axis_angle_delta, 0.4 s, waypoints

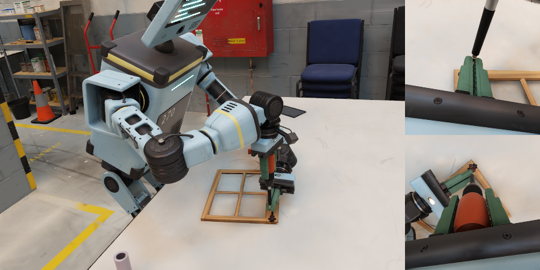R 515 -194 186, 0 1 -100, -20 -98 -1, 38. L 514 -182 51, 0 -94 -34, -100 0 0, 2. Base. Camera 775 -1096 755, -41 81 -42, 91 41 -11

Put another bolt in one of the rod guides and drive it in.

right position: -0.1 0.0 -0.5; gripper: 0.0
left position: 0.0 0.0 0.0; gripper: 0.3
base: 0.0 0.0 0.0
